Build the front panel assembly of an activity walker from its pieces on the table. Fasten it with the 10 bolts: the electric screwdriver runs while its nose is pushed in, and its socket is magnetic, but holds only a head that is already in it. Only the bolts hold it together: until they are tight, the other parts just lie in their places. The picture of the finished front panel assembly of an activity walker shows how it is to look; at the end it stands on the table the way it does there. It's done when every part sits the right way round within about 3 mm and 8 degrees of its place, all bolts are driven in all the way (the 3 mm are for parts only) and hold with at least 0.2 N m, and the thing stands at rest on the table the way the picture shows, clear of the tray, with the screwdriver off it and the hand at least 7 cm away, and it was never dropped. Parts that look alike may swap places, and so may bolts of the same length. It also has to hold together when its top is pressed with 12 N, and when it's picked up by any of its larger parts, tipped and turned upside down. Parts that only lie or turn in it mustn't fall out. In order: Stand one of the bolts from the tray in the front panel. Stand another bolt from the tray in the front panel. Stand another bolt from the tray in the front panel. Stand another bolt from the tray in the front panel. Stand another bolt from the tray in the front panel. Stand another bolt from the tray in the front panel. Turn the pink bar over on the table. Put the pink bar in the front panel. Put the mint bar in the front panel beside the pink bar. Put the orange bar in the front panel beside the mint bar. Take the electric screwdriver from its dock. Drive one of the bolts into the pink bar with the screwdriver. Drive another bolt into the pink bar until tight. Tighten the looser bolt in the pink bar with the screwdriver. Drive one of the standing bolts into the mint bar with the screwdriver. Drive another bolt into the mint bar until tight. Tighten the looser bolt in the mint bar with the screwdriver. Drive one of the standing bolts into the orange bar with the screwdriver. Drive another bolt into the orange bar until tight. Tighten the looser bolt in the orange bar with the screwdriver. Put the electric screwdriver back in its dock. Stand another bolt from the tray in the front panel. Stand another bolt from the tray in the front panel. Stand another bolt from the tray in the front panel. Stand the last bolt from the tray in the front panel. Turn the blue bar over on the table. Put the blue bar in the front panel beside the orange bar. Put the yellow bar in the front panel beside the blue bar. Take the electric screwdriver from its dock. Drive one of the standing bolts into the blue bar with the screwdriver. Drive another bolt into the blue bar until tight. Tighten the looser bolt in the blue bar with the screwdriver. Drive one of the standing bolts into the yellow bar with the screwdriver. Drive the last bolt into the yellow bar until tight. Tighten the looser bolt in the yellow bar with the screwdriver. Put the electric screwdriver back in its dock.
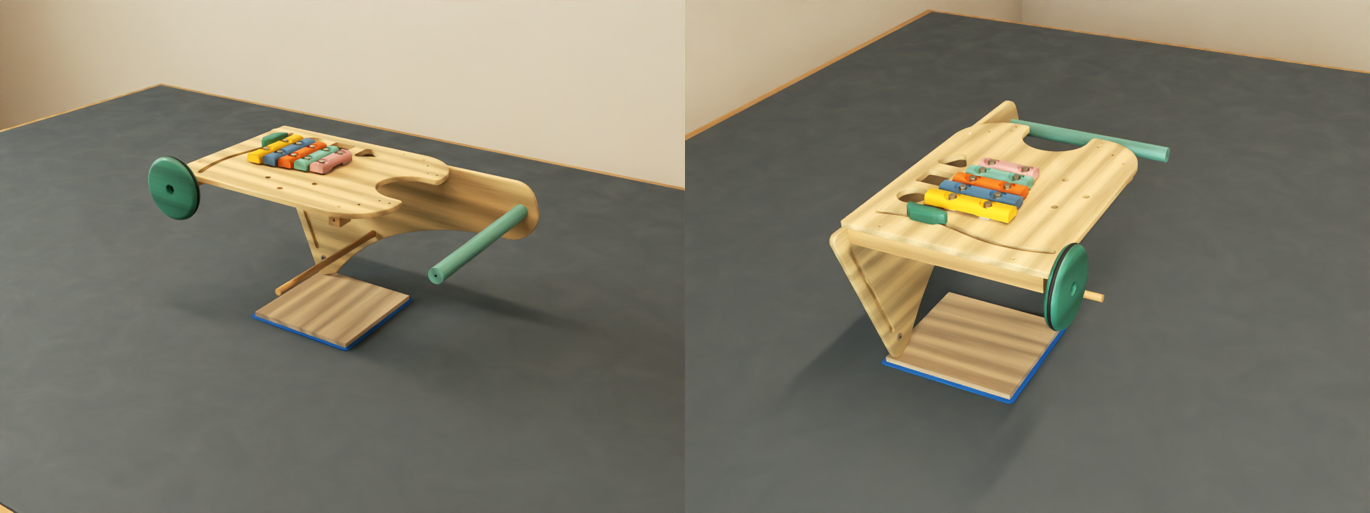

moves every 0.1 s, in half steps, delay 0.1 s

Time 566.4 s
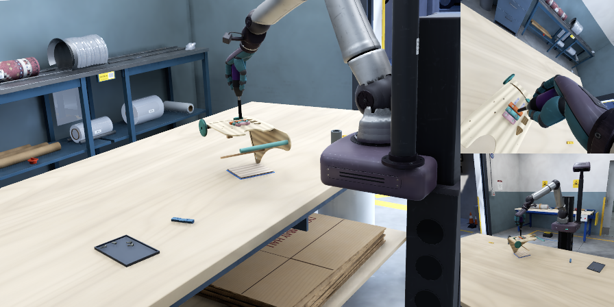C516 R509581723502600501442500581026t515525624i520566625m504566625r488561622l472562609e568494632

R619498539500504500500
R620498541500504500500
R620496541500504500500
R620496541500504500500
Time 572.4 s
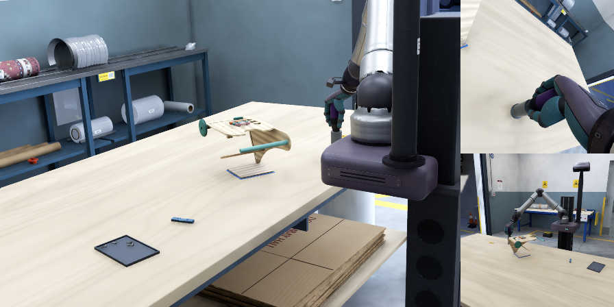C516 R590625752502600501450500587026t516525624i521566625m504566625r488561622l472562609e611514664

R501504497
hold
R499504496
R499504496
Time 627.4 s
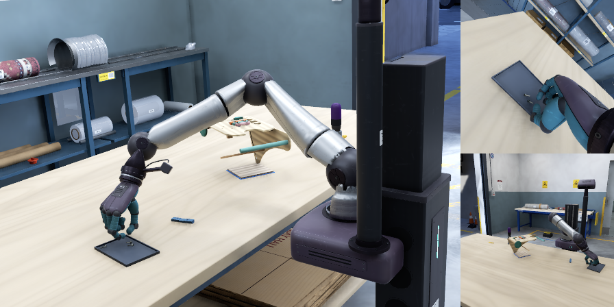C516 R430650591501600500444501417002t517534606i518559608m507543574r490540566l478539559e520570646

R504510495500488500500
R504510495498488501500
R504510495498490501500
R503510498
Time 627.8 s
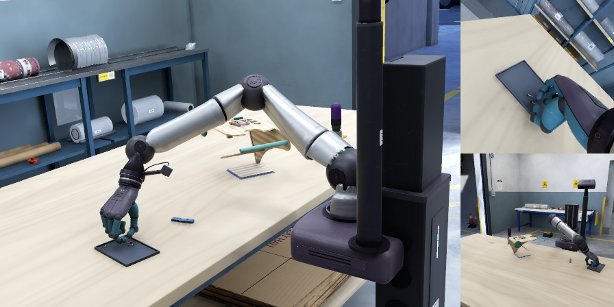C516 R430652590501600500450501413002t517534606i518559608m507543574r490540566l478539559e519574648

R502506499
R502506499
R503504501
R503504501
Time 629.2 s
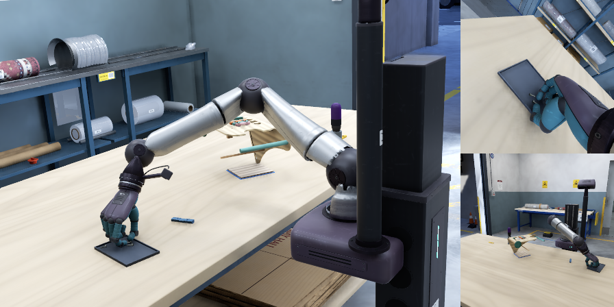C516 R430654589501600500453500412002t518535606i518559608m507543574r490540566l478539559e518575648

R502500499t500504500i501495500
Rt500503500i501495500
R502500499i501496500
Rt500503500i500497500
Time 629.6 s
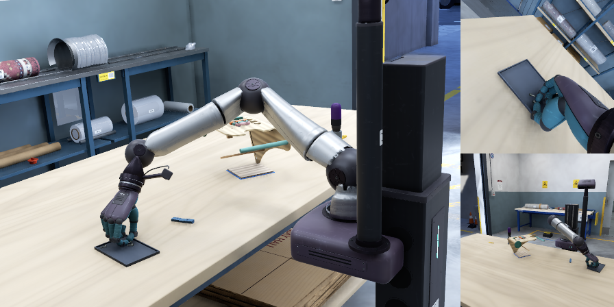C516 R430655589501600500452500412000t518539607i519553608m507543574r490540566l478539559e518575648

Rt500500499i500499499
Rt501507495i501493495m500500498r500500499l501500499
Rt502513491i503488491m500500497r500500497l501500497
Rt502517489i503485490m500500497
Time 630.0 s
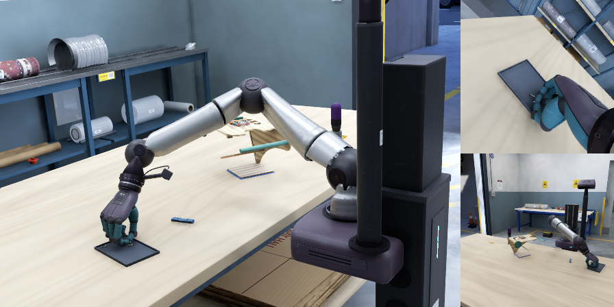C516 R430655589501600499452500412000t518539606i519552607m507543574r490540566l479539559e518576648

Rt502514492i503488492m500500497r500500497
Rt500511494i502490494m500500497r500500497l500500498
Rt500508496i502492496m500500497l500500498
R503496501t499504498i501495498m500500497r500501498l500501498
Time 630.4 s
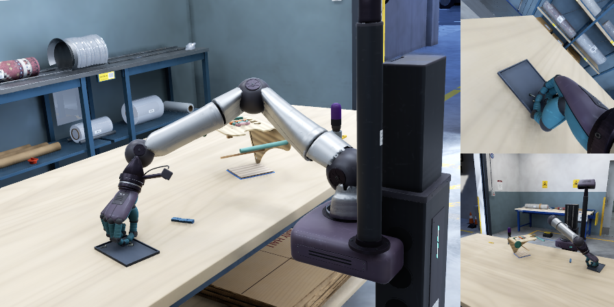C516 R430654589501600499452500412000t519539606i519552607m507543570r490540562l479539556e518576648

R503488501t499502499i500497499m500501499
R503474501m500500501r499501501l500501500
R503460501l500500501
R501464502t500504498i501497498
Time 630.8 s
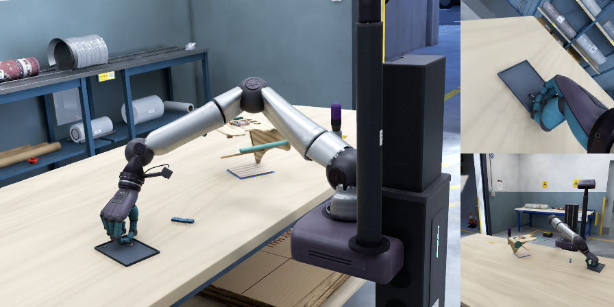C516 R430652589501600500453500412000t518539606i519551608m507544568r490541561l479540555e519574648

R501478502t500505497i501495497
Rt500506497
Ri501494496
Rt500507496i501493495r500500499
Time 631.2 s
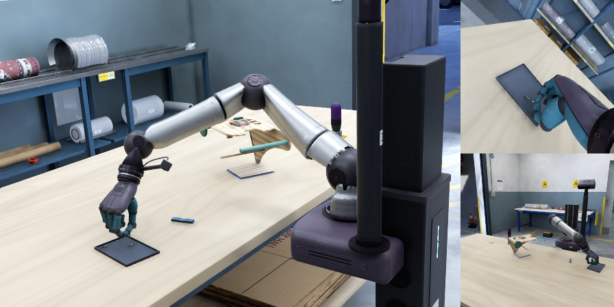C516 R430649590501600500453500412000t518539606i519551608m507543569r490541561l478540555e519573647

R503498501t501508496m500501499
Ri502492495l500500499
Rt501509495i502491494r500501499
hold
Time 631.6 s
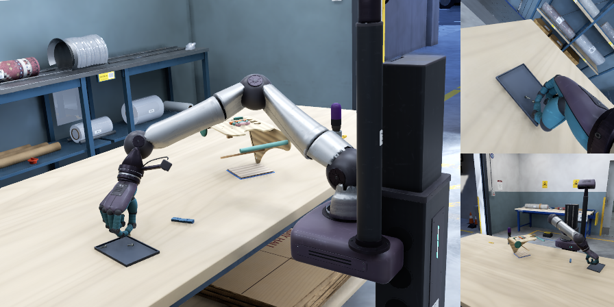C516 R430649590501600500452500412000t518539606i519552608m507544568r490541560l478540555e519573647

Rt501510494i502490493m500500499r500501499
Rl501500499
Rt501511494i502489493r500500499
Rt501512493i502489492m500500499
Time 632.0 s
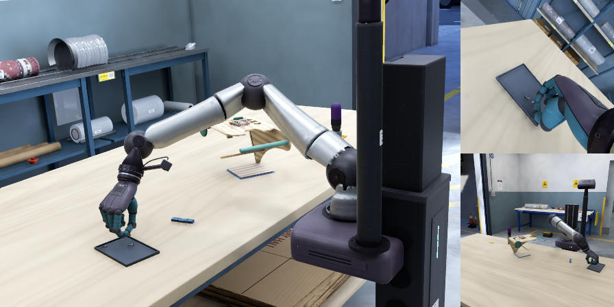C516 R430649590501600500452500412000t518539606i520551608m507544567r490542560l479540554e519573647

Ri502488492r500500499l500501499
Rt502513492i503487491m500500498r500501499
Ri503487490
Rt502514492r500501499l500500499
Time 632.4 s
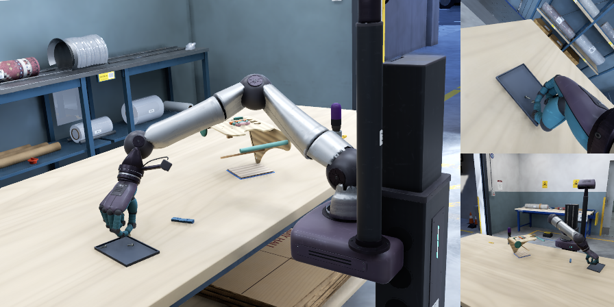C516 R430649590501600500452500412000t517539606i519551608m507544565r490542558l478541553e519573647

Rt502515491i503486489r500500499
Rm500500499
Rt502516490i503485488r500500499
Ri503484488m500501499r500501499l500501499
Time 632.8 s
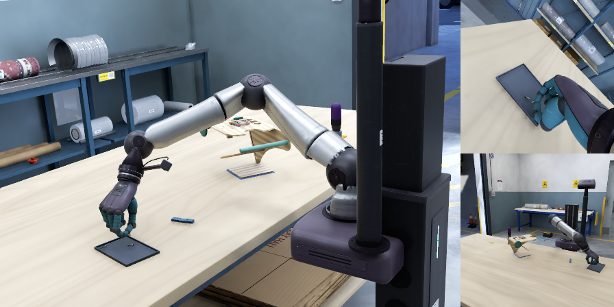C516 R430649590501600500452500412000t517540606i519551608m507544564r490542557l478541552e519573647

Rm500501499
Ri503484487r500501499
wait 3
R499498503
R487500513501496502500
R477504520501492502500m500500499
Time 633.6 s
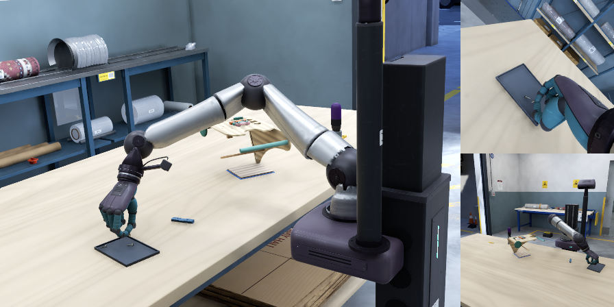C516 R430649590501600500453500412000t517540606i519551608m507545563r490543556l478542551e519573647

R480514518501490502500
R489520509500492500500
R498518501500494500500t503516490
R500510500
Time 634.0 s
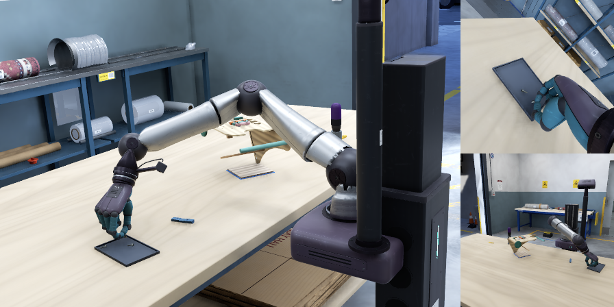C516 R427651592501600500457500410000t517540606i519551608m507545562r490543556l478542551e517577648

hold
hold
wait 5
R503502501
R503506501
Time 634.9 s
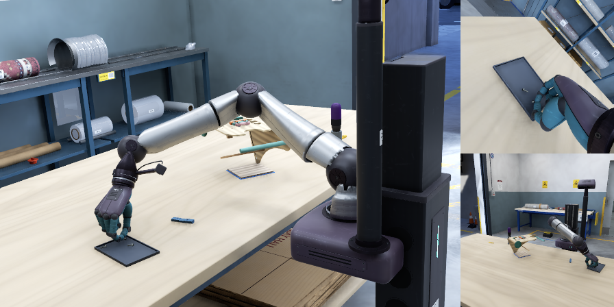C516 R427652592501600500458500409000t517540606i519551608m507545562r490543556l478542551e516578648

R501510502
R501508502
R501506502
R503504501
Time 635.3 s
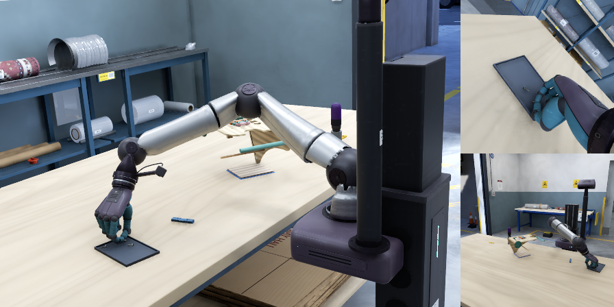C516 R427654592501600500458500409000t518540606i519551608m507545562r490543556l478542551e515579648

R503506501
R503498501
hold
hold
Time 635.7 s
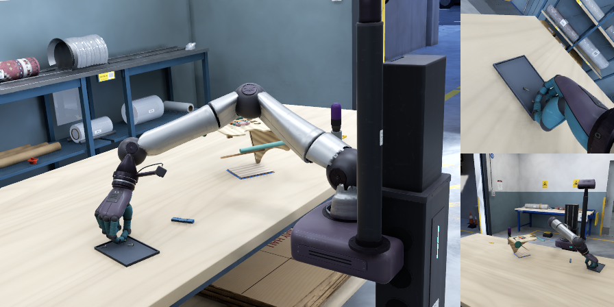C516 R427654592501600500458500409000t518540606i520551608m507545562r490543556l478542551e515579648

hold
hold
hold
Rt501508496i501491494
Rt499500500i500499500
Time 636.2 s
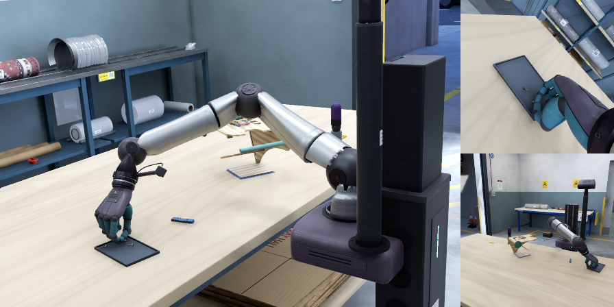C516 R427654592501600500458500409000t518540606i520551608m507545562r490543556l478542551e515579648

Rt500498500i500502500
Rt500496500i499504500
hold
Rt500499500i499504500m500499504r500498503l501498502
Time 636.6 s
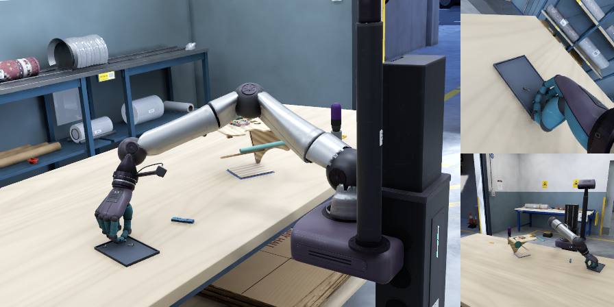C516 R427654592501600500458500409000t517538607i520553608m507545562r490543556l478542551e515579648

Rt500501500m500498507r500499504l500499503
Rm499499508r500498506l501498505
Rt500498500i499503500m499499507r500499503
Rm499500505r500500502
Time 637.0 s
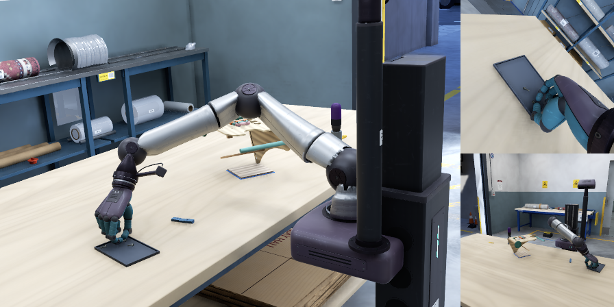C516 R427654592501600500458500409000t518537607i519557608m507543569r490542560l478540554e515579648

Rm500500502r500500502l500500502
Rm500501502
Rr500500502l500500502
Rm500500501r500500502
R503492501l500500501
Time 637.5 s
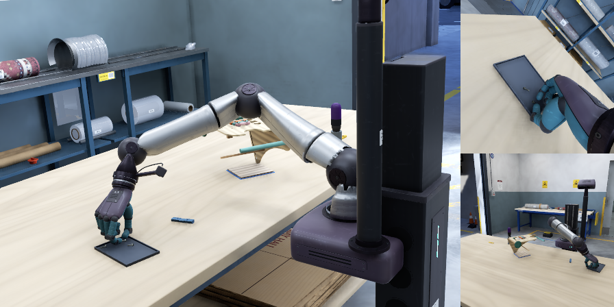C516 R427654592501600500458500409002t517534607i518560608m506544574r490541564l478539558e515579648

R503480501r500499501l500500501
R503476501r500499501
hold
hold
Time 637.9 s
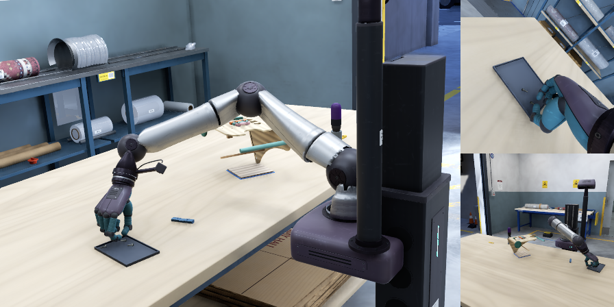C516 R427651592501600500458500409002t518534607i518560608m506543574r490540566l478539559e516578648

hold
R502498499
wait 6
R503488501500506500500
R503476501500518500500
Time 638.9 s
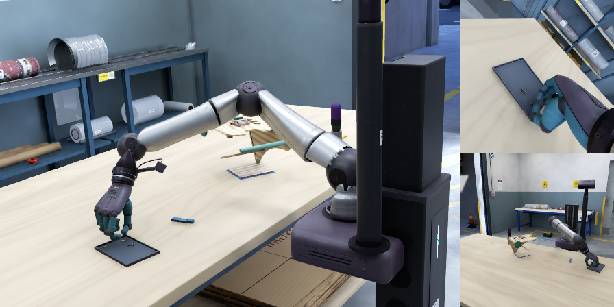C516 R427651592501600500457500410002t518534607i518560608m506543574r490540566l478539559e516577647

R503468501500534500500
R504470502500548500500
R504476502500558500500
R504480502500562500500
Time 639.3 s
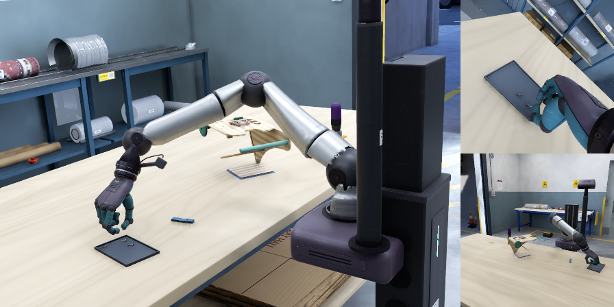C516 R427647593501600500440501420002t518534607i518560608m506543574r490540566l478539559e519571646

R506482498501564502500
R508482497501564502500
R509484496501564502500
R510486493500564500500
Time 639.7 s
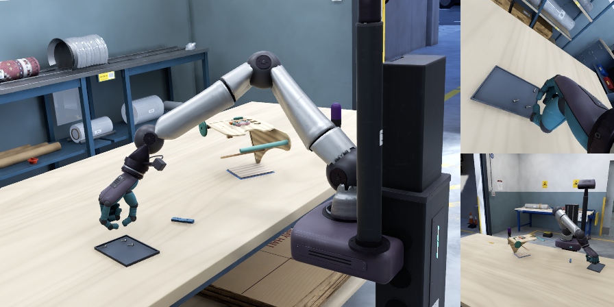C516 R427644592501600500414501448002t518534607i518560608m506543574r490540566l478539559e525556636

R512490492500564500500
R513490491500564500500
R515492490501562502500
R515492490501562502500
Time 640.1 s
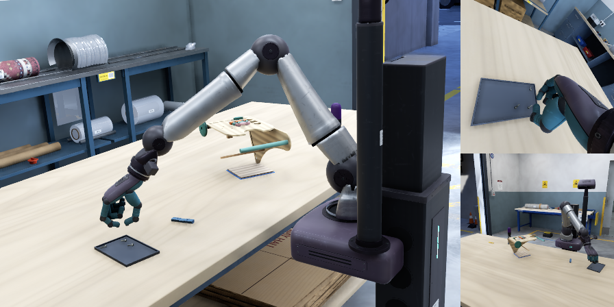C516 R429643591502600500401502484002t518534607i518560608m506543574r490540566l478539559e528544617

R515494490501564502500
R515496490500564500500
R514498488502564499500
R514498488502564499500
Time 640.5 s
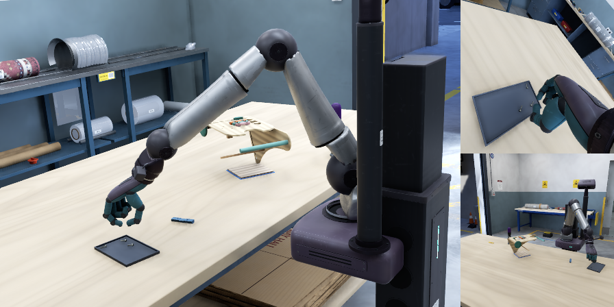C516 R431642589501600499404502526002t518534607i518560608m506543574r490540566l478539559e531539590

R514496488503564501500e501508418
R516496487503564501500
R516498487503564501500
R516500487502564499500
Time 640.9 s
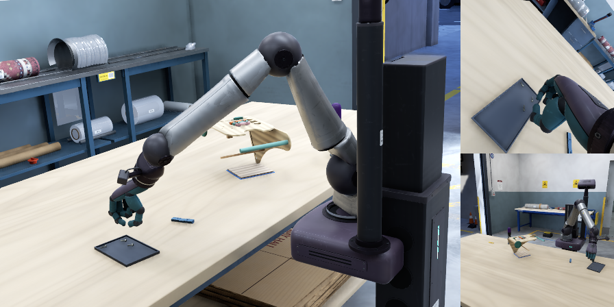C516 R433642588501600499418501557002t518534607i518560608m506543574r490540566l478539559e532540580

R516502487500564500500
R514504488500564500500
R511508491500564500500
R508512494502564499500
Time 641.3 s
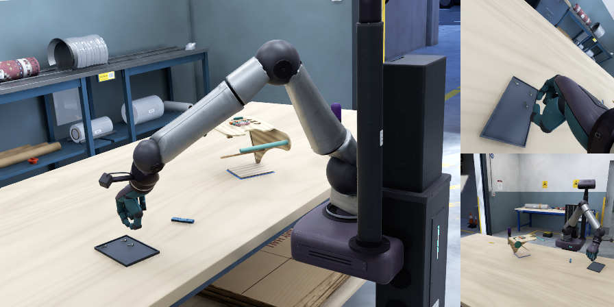C516 R436642585500600499449501586002t518534607i518560608m506543574r490540566l478539559e528544569

R507514496502564499500
R505516497502562499500
R503518498500556500500
R503522501500544500500
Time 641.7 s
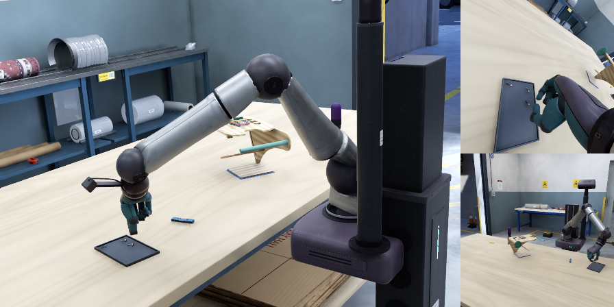C516 R436645585500600500484500599002t518534607i518560608m506543574r490540566l478539559e522551564

R503520501500530500500
R503514501500518500500
hold
hold
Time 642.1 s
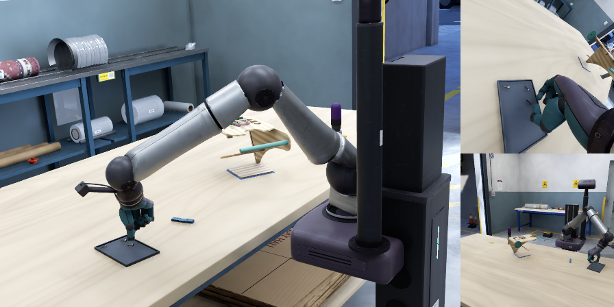C516 R436648585500600500498500600002t518534607i518560608m506543574r490540566l478539559e519555562

hold
R502498499
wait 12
R501500502
R499504503
R498508501
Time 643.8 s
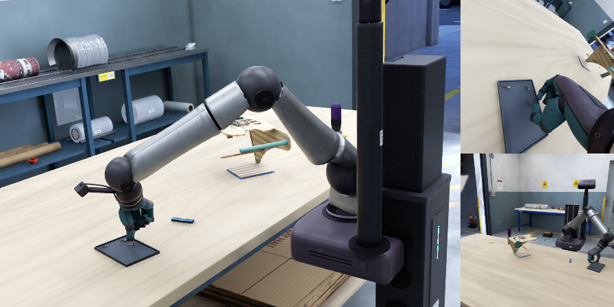C516 R436649585500600500498500600002t518534607i518560608m506543574r490540566l478539559e518555562

R498510501500498500500
R497512502
R497512502
R497512502
